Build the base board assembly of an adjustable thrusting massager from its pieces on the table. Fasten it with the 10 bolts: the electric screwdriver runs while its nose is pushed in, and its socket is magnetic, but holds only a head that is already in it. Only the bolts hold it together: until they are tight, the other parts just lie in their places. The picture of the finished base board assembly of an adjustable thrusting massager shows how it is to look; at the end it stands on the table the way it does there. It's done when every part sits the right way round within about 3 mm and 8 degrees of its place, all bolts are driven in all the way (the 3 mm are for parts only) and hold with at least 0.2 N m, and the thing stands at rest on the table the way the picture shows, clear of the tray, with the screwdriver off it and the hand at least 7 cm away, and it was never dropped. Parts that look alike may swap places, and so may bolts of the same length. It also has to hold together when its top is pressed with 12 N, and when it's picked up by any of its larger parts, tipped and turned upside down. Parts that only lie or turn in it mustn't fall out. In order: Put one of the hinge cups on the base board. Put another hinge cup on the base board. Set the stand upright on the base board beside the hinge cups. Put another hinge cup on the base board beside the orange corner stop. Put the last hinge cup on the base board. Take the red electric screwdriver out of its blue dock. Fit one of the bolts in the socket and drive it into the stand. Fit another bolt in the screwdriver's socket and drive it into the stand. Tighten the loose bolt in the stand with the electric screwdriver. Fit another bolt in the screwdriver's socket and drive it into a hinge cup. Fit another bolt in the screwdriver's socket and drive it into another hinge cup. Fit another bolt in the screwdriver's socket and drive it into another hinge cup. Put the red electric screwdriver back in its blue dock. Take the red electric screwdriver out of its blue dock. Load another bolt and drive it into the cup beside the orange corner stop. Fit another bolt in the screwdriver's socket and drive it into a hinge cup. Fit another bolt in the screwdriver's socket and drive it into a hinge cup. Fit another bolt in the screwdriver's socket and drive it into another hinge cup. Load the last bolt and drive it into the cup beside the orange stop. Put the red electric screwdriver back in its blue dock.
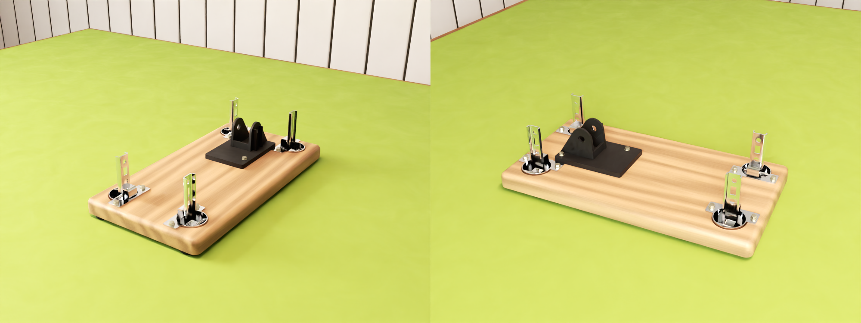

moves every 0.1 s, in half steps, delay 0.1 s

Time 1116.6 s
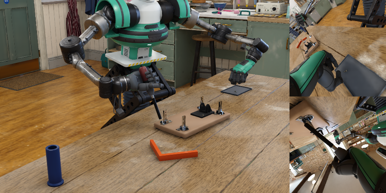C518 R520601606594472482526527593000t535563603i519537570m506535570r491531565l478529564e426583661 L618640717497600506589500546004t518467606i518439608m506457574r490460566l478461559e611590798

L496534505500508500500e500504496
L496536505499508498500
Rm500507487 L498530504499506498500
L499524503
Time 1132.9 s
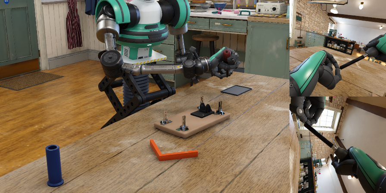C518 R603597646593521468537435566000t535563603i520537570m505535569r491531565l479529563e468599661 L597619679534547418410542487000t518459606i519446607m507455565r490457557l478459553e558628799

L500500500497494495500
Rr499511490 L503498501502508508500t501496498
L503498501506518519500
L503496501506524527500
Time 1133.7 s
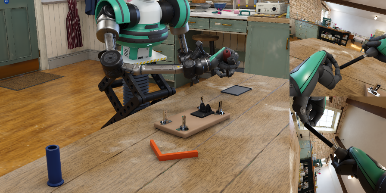C518 R603597646593521468537435566000t535563603i520537570m505535569r491531565l479529563e468599661 L597619679508555417403524506000t518459606i519446607m507455565r490457557l478459553e564627801

L501498502507526528500
Rr499511490 L501498502507526528500
L503498501509526527500
L503500501509524527500
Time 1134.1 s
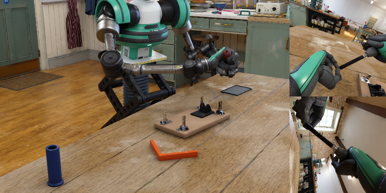C518 R603597646593521468537435566000t535563603i520537570m505535569r491531565l479529563e468599661 L596619679482558421403503524000t518459606i519446607m507455565r490457557l478459553e574623803

L503498501505514518500
L501498502500498500500
Ri501507486 L497498502496486484500e477514499
L496498500493478476500
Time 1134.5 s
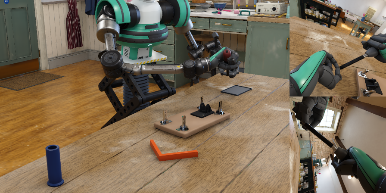C518 R604597646592521468537435566000t535563603i520537570m505535569r491531565l479529563e468599661 L597619679474558423405496530000t518459606i519446607m507455565r490457557l478459553e580620804

L495498498491476473500
L496498498492476474500
L497498499493478476500
Rl500510486 L497498499494480478500
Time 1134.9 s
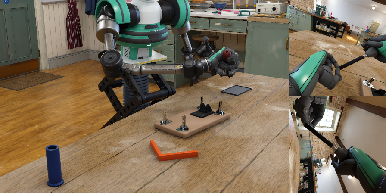C518 R603597646592521468537435566000t535563603i520537570m505535569r491531565l479529563e468599661 L597619679498557418402515513000t518459606i519446607m507455565r490457557l478459553e571624802

L497500499495486482500
L497498499497492490500
hold
hold
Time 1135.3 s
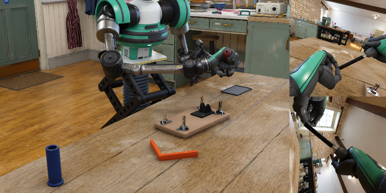C518 R603597646593521469537435566000t535563603i520537570m505535569r491531565l479529563e468599661 L597619679511554417403525504000t517459606i519446607m507455565r490457557l478459553e563627801

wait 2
L501498502t501497498i500502499
Ri500507485 L501500502t501498498i500501500m500501501r500501501
L502502503m500501502r500501502l500500501
L501504506t501498499m500501503r500501502l500501502
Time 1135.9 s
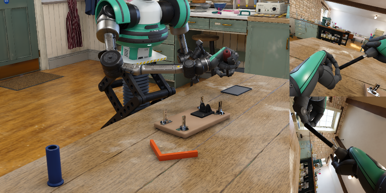C518 R603597646593521469537435566000t535563603i520537570m505535569r491531565l479529563e468599661 L597619679511554417403525504000t517459606i519446607m507455565r490458558l478459553e563627801

L502506508t501498499m500500503r500500502
L501508511t500499499r500500502l501500502
L501508511m500500502
Ri501507485 L501508511r500501502l501500501e506494515
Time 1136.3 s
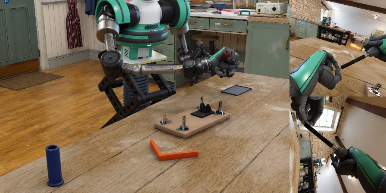C518 R603597646592521468537435566000t535563603i519537570m505535569r491531565l479530563e468599661 L597620680511554417403525504000t518459606i519446608m507456568r490459560l478460555e563627803

L500506509m500500502
Lt500500501l500501501
L500498500
Ll500500501
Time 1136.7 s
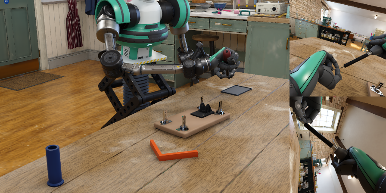C518 R603597646592521468537435566000t535563603i520537570m505535569r491531565l479530563e468599661 L598621682511554417403525504000t518459605i519446608m507456570r490460562l479460556e564626805

Lt500499500
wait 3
Ri502507486
Rl500510485
Lr500500501
hold
hold
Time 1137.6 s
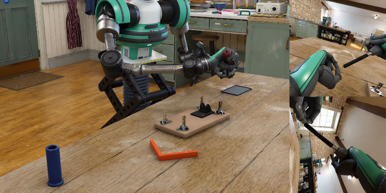C518 R603597646593521468537435566000t535563603i520537570m505535569r491531565l479529563e468599661 L598621682511554417403525504000t518458606i519446608m507456570r490460563l479460557e564626805

hold
hold
Ri501507486
hold
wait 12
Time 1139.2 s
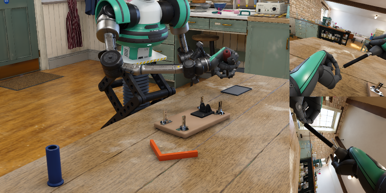C518 R603597646593521468537435566000t535563603i520537570m505535569r491531565l479529563e468599661 L598621682511554417403525504000t518458606i519446608m507456570r490460563l479460557e564626805

hold
Ri500507486
Rm500507487
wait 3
R496490493 L505498509m500500501
R491476480i501507486 L518498524t500502500i500499500m499500502r500500501l500500501
R482470464497502502500 L532498544t500505500i500496500r500500502l500500502
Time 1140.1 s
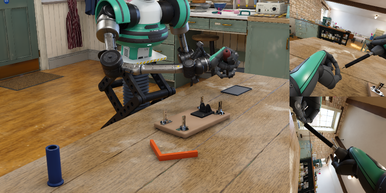C518 R603596645593521468537435566000t535563603i519537570m505535569r491531565l479530563e468599661 L598621683511554417403525504000t518458606i519446608m507456571r490460563l479460557e564626805

R470474455491502505500 L544498562t499505500m500500502r500500502e526472566
R460480449486504508500 L551500570t499505500i499496500m500500502r500500502
R453486446482506508500 L552500572t500504500i499496500
R450490444482506508500 L544498562t500504500l500501501
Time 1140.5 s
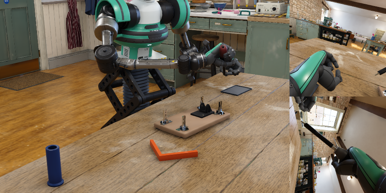C518 R596591635591522465541442570000t535563603i520537570m505535569r491531565l479530563e463592656 L608621696510554417403525504000t517464606i518442608m506456574r490460566l479460559e568620818

R451490445480506509500 L534498547e513466548
R451490445480506509500 L521498529i500499500
R451490445480506509500i502507486
R447490443480506509500
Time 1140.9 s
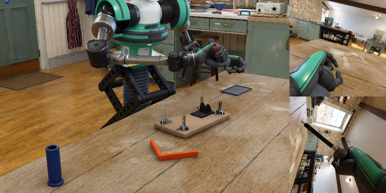C518 R586589623588521457547455576000t535563603i520537570m505535569r491531565l479530563e455586653 L614621704510554417403525504004t517467606i518439608m506456574r490460566l478461560e571613829

R448490445481506511500 L500500500
R448490445481506511500
R449490446480506509500
R448490445480508509500
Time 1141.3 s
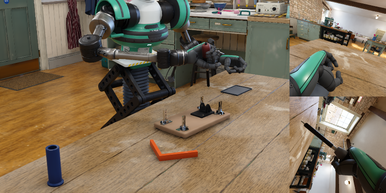C518 R574587611585519451553471580000t535563603i520537570m505535569r491531565l479529563e448579652 L615621704510554417403525504005t517467606i518439608m506456574r490460566l478461560e571613829

R450492444480508509500r498511489
R450490444480506509500
R451490445481506511500i501507486
R450490444481506511500
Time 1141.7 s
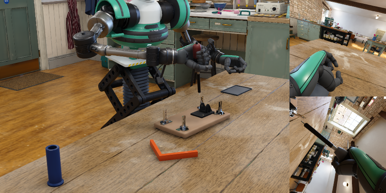C518 R563586598581516444558486580000t535563603i520537570m505535569r491531565l479529563e442575652 L615621704510554417403525504005t517467606i518439608m506456574r490460566l478461560e571613829

R450490444480506509500l499510485
R449492442480506509500r499511490
R451492445482506508500m500508488
R453500451482506508500
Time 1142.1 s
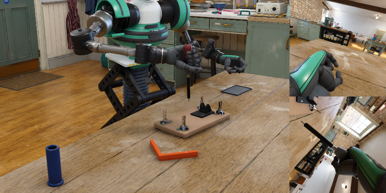C518 R553584586578512438562502578000t535563603i520537570m505535569r491531565l478529563e439572652 L614621704510554417403525504005t517467606i518439608m506456574r490460566l478461560e571613829

R457516457484506509500
R469530469490506506500l500510485
R482540480495504503500
R492548491
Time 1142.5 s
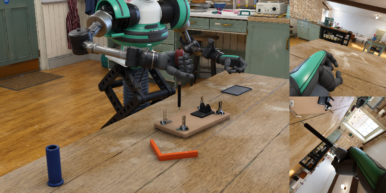C518 R545588577575508434565513575000t535563603i520537570m505535569r491531565l478529563e438572652 L614621704510554417403525504005t517467606i518439608m506456574r490460566l478461560e571613829

R499550498
R500548500
R501542502
R500536500i500507486
